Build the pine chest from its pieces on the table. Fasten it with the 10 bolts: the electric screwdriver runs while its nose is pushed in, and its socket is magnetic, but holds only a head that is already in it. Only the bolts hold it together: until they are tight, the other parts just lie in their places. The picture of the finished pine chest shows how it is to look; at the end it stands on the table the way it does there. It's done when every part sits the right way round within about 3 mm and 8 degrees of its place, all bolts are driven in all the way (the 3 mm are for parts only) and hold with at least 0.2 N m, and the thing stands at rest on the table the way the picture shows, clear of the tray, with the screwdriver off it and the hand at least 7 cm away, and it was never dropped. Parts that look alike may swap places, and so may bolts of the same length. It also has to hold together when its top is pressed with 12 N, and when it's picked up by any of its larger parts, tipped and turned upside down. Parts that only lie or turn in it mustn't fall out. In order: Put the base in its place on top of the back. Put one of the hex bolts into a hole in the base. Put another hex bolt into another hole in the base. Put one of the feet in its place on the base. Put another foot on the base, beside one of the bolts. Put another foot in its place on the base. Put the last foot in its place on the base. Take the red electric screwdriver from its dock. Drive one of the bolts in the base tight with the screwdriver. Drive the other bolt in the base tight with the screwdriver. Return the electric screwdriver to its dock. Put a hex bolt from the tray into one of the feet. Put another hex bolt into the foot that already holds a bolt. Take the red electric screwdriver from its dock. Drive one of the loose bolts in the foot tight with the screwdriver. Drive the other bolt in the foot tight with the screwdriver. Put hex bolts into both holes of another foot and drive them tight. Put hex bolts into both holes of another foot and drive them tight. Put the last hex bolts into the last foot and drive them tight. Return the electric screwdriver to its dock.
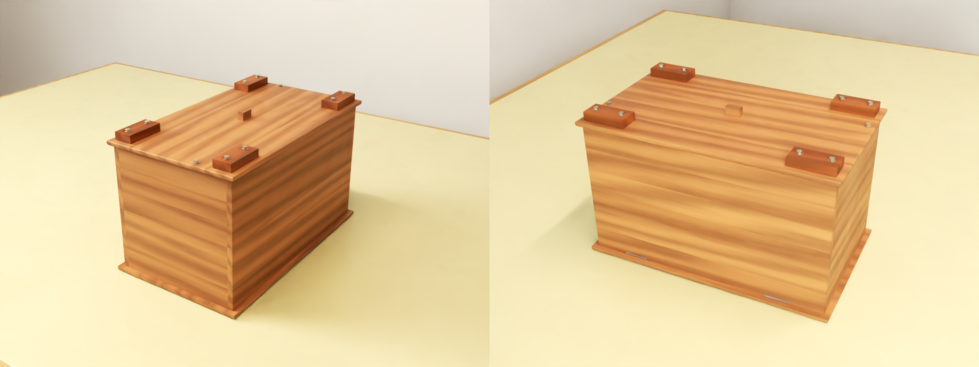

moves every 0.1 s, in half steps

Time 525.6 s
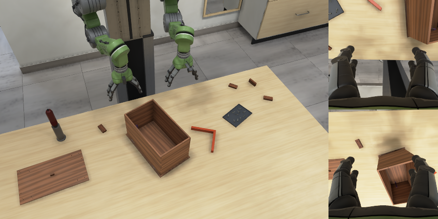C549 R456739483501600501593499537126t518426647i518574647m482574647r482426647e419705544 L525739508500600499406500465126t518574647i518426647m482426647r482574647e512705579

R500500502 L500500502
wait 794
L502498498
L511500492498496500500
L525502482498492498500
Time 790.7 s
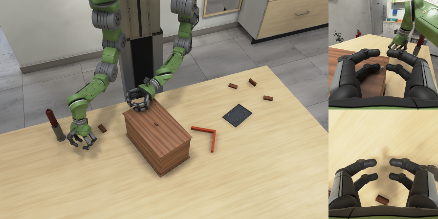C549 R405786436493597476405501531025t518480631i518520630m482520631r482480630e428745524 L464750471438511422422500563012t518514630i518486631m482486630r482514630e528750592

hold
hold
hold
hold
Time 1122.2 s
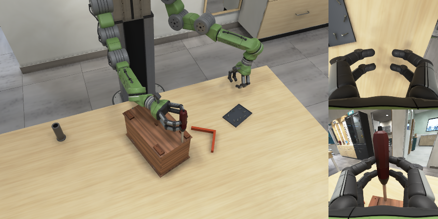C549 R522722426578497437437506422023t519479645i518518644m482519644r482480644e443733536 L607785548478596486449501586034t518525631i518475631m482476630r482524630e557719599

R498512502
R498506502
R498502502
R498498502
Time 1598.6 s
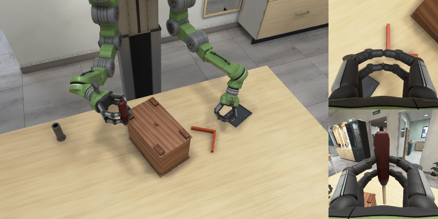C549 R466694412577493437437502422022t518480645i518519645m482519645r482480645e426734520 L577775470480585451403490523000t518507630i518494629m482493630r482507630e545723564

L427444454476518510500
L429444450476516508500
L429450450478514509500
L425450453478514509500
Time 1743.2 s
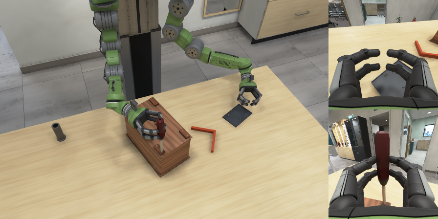C549 R500717411577493437437503422022t518480645i518519645m482519645r482480645e438747522 L619778502502525403400501498012t518514631i518486631m482486631r482514631e545752587

R498490502
R498486502
R498482502
R497482504
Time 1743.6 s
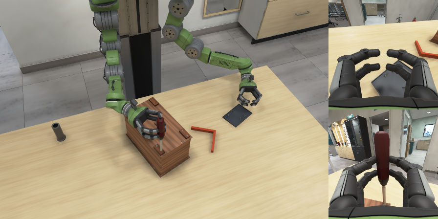C549 R500715411577493437437502422022t518480645i518518645m482519645r482480645e438746522 L619778502502525403400501498012t518514631i518486631m482486631r482514631e545752587

R497484504
R498486502
R498488502
R498488502
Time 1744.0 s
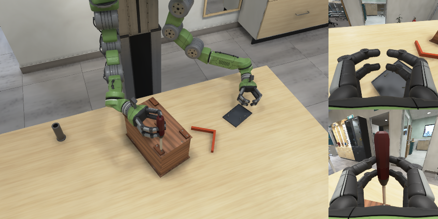C549 R500713411577493437437502422022t518480645i518518645m482519645r482480645e438745521 L619778502502525403400501498012t518514631i518486631m482486631r482514631e545752587

hold
hold
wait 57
R499500504
R501504504
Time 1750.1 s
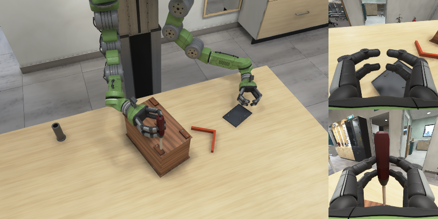C549 R500713411577493437437502422022t518480645i518518645m482519645r482480645e438745521 L619778502502525403400501498012t518514631i518486631m482486631r482514631e545752587

R501508504
R500510502
R500510502
R500508502
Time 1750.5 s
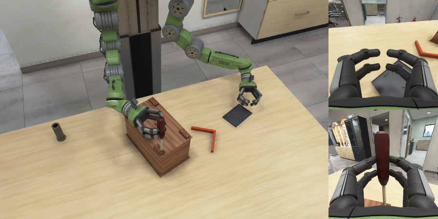C549 R500715411577493437437502422022t518480645i518518645m482519645r482480645e438746522 L619778502502525403400501498012t518514631i518486631m482486631r482514631e545752587

R498504502
hold
hold
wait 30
R499498504
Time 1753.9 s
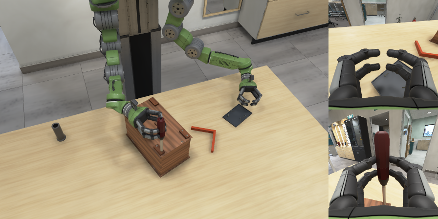C549 R500716411577493437437502422022t518480645i518518645m482519645r482480645e438746522 L619778502502525403400501498012t518514631i518486631m482486631r482514631e545752587

R499500504
R497502504
R498502502
hold
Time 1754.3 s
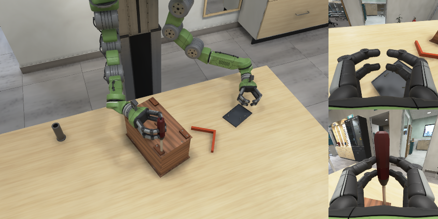C549 R500717411577493437437502422022t518480645i518518645m482519645r482480645e438747522 L619778502502525403400501498012t518514631i518486631m482486631r482514631e545752587

hold
R498500502
R496500501
hold
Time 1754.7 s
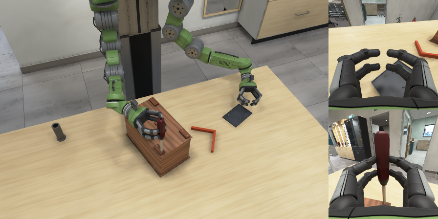C549 R500717411577493437437502422022t518480645i518519645m482519645r482480645e438747522 L619778502502525403400501498012t518514631i518486631m482486631r482514631e545752587

hold
hold
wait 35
R496498499
hold
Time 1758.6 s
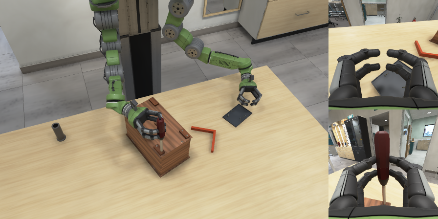C549 R500717411577493437437503422022t518480645i518519645m482519645r482480645e438747522 L619778502502525403400501498012t518514631i518486631m482486631r482514631e545752587

hold
R498500502
hold
hold
hold
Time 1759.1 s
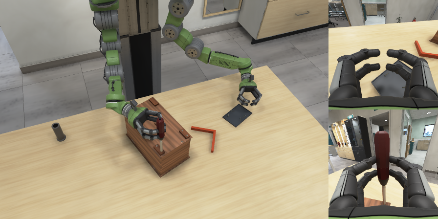C549 R500717411577493437437503422022t518480645i518519645m482519645r482480645e438747522 L619778502502525403400501498012t518514631i518486631m482486631r482514631e545752587

hold
hold
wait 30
R497498504
hold
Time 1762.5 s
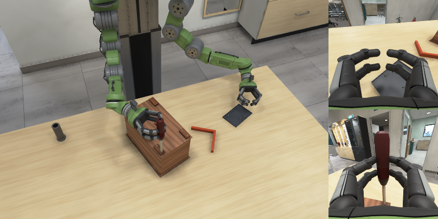C549 R500717411577493437437503422022t518480645i518519645m482519645r482480645e438747522 L619778502502525403400501498012t518514631i518486631m482486631r482514631e545752587

hold
hold
R498500502
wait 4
Re501506494
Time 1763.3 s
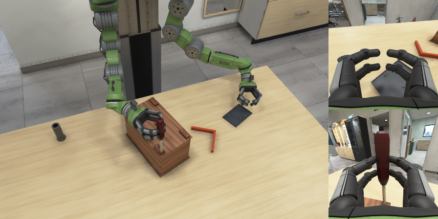C549 R500717411577493437437502422022t518480645i518519645m482519645r482480645e438747522 L619778502502525403400501498012t518514631i518486631m482486631r482514631e545752587

hold
hold
hold
hold
hold
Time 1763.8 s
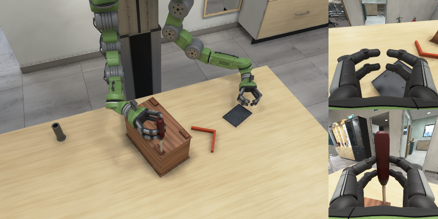C549 R500717411577493437437502422022t518480645i518519645m482519645r482480645e438748522 L619778502502525403400501498012t518514631i518486631m482486631r482514631e545753587

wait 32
R498498502
hold
hold
hold
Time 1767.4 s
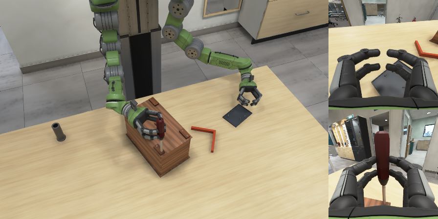C549 R500717411577493437437503422022t518480645i518519645m482519645r482480645e438748522 L619778502502525403400501498012t518514631i518486631m482486631r482514631e545753587

R498500502
hold
hold
hold
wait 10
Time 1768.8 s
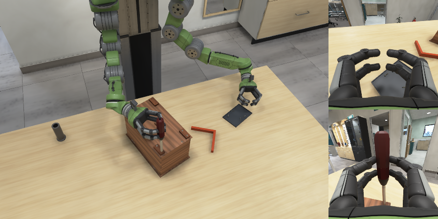C549 R500717411577493437437503422022t518480645i518519645m482519645r482480645e438748522 L619778502502525403400501498012t518514631i518486631m482486631r482514631e545753587

hold
hold
hold
hold
hold
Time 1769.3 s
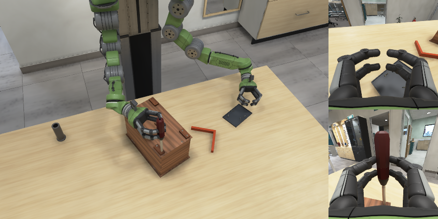C549 R500717411577493437437503422022t518480645i518519645m482519645r482480645e438748522 L619778502502525403400501498012t518514631i518486631m482486631r482514631e545753587

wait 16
R498498502
R498494502
R498490502
R498486502
R498484502
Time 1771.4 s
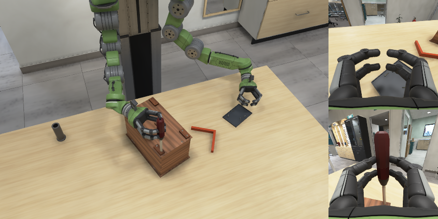C549 R500716411577493437437503422022t518480645i518518645m482519645r482480645e438747522 L619778502502525403400501498012t518514631i518486631m482486631r482514631e545753587

R498484502
R497484504
R497486504
R500486502
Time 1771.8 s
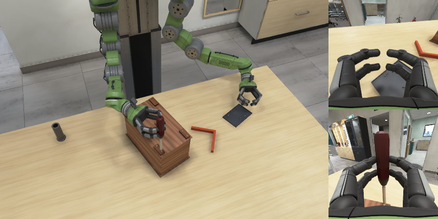C549 R500714411577493437437502422022t518480645i518518645m482519645r482480645e438747521 L619778502502525403400501498012t518514631i518486631m482486631r482514631e545753587

R500488502
R500490502
R498494502
hold
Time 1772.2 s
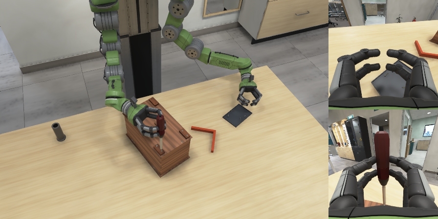C549 R500712411577493437437502422022t518480645i518518645m482519645r482480645e438746521 L619778502502525403400501498012t518514631i518486631m482486631r482514631e545753587

hold
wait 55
R499498504
R501504504
R501508504
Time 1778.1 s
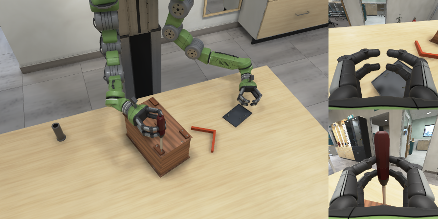C549 R500713411577493437437502422022t518480645i518518645m482519645r482480645e438746521 L619778502502525403400501498012t518514631i518486631m482486631r482514631e545753587

R499510504
R500510502
R498510502
R498506502
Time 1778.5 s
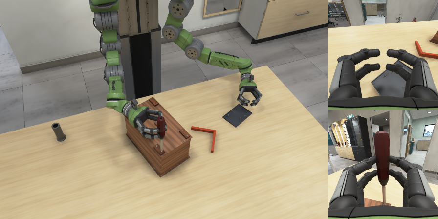C549 R500715411577493437437502422022t518480645i518518645m482519645r482480645e438747522 L619778502502525403400501498012t518514631i518486631m482486631r482514631e545753587

R498502502
hold
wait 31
R498498502
R498500502
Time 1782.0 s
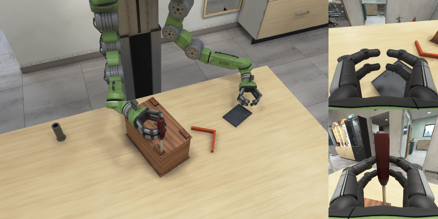C549 R500716411577493437437502422022t518480645i518518645m482519645r482480645e438747522 L619778502502525403400501498012t518514631i518486631m482486631r482514631e545753587

R498502502
hold
hold
R496498501
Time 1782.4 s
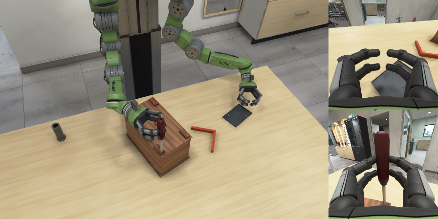C549 R500717411577493437437502422022t518480645i518518645m482519645r482480645e438748522 L619778502502525403400501498012t518514631i518486631m482486631r482514631e545753587

hold
hold
hold
R498500502
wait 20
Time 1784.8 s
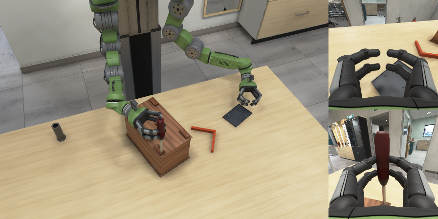C549 R500717411577493437437503422022t518480645i518519645m482519645r482480645e438748522 L619778502502525403400501498012t518514631i518486631m482486631r482514631e545753587

hold
hold
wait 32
R496498501
hold
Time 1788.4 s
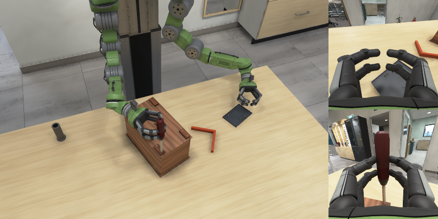C549 R500717411577493437437503422022t518480645i518519645m482519645r482480645e438748522 L619778502502525403400501498012t518514631i518486631m482486631r482514631e545753587

hold
hold
hold
hold
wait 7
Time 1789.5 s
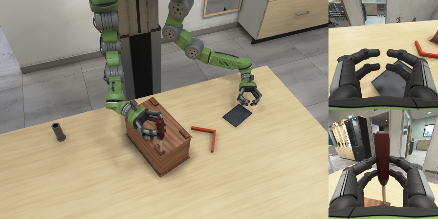C549 R500717411577493437437503422022t518480645i518519645m482519645r482480645e438748522 L619778502502525403400501498012t518514631i518486631m482486631r482514631e545753587

hold
hold
hold
hold
hold
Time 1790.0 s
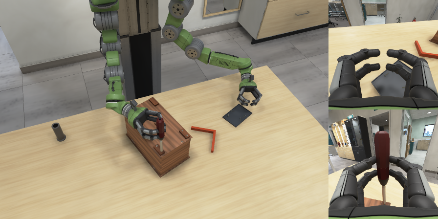C549 R500717411577493437437503422022t518480645i518519645m482519645r482480645e438748522 L619778502502525403400501498012t518514631i518486631m482486631r482514631e545753587

hold
hold
hold
hold
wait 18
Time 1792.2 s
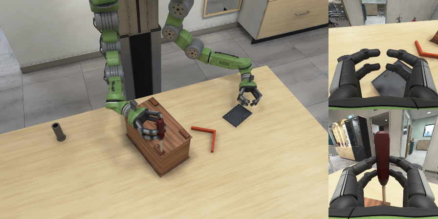C549 R500717411577493437437503422022t518480645i518519645m482519645r482480645e438748522 L619778502502525403400501498012t518514631i518486631m482486631r482514631e545753587

hold
hold
hold
hold
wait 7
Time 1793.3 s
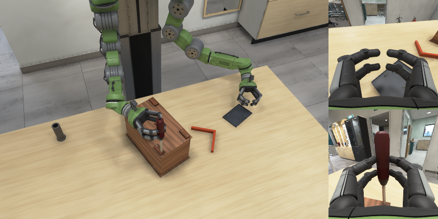C549 R500717411577493437437503422022t518480645i518519645m482519645r482480645e438748522 L619778502502525403400501498012t518514631i518486631m482486631r482514631e545753587

hold
hold
hold
hold
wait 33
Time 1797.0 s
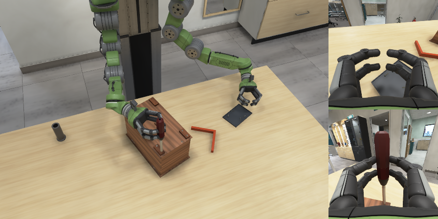C549 R500717411577493437437503422022t518480645i518519645m482519645r482480645e438748522 L619778502502525403400501498012t518514631i518486631m482486631r482514631e545753587

hold
hold
hold
hold
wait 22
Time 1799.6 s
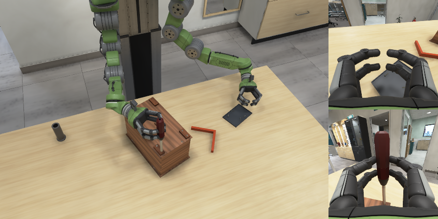C549 R500717411577493437437503422022t518480645i518519645m482519645r482480645e438748522 L619778502502525403400501498012t518514631i518486631m482486631r482514631e545753587

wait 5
R498496502
R498492502
R498488502
R497486504
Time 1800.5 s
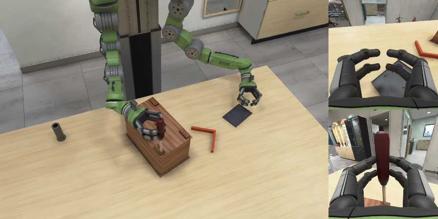C549 R500716411577493437437503422022t518480645i518518645m482519645r482480645e438747522 L619778502502525403400501498012t518514631i518486631m482486631r482514631e545753587

R497486504
R499486504
R500486502
R500488502
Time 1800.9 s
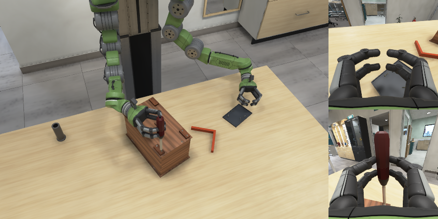C549 R500714411577493437437503422022t518480645i518518645m482519645r482480645e438747521 L619778502502525403400501498012t518514631i518486631m482486631r482514631e545753587

R498488502
R498488502
R498490502
hold
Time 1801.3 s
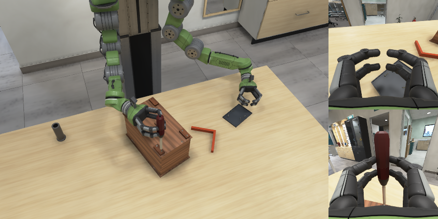C549 R500712411577493437437502422022t518480645i518518645m482519645r482480645e438746521 L619778502502525403400501498012t518514631i518486631m482486631r482514631e545753587

hold
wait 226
R497496504500498500500
R498496502500494500500
R498496502500490500500
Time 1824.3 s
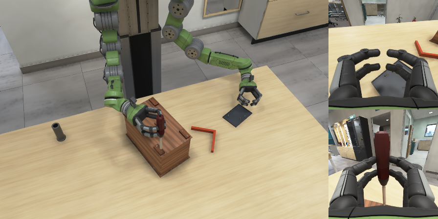C549 R500712411579493438438502421022t518480645i518518645m482519645r482480645e438746520 L619778502502525403400501498012t518514631i518486631m482486631r482514631e545753587

R498498500500484500500
R496498499500476500500
R496494497498472500500
R496496497500470500500
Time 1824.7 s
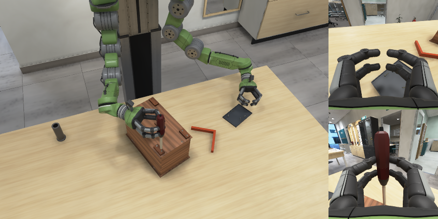C549 R500712410588493454454502411022t518480645i518518645m482519645r482480645e436743513 L619778502502525403400501498012t518514631i518486631m482486631r482514631e545753587

R496498499500470500500
R496496499500472500500
R496496499500480500500
R498496502500486500500
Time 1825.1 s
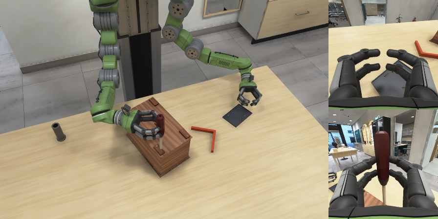C549 R500712410595493470470502405022t518480645i518518645m482519645r482480645e435738504 L619778502502525403400501498012t518514631i518486631m482486631r482514631e545753587

hold
hold
hold
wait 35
R500500502
